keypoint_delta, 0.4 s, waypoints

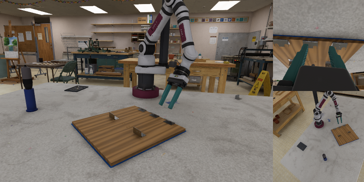R 130 234 673, -44 83 -34, 60 -1 -80, 44. Camera 295, 0 26 97, 100 -2 0

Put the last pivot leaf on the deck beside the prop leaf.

R586455506571536545550534550
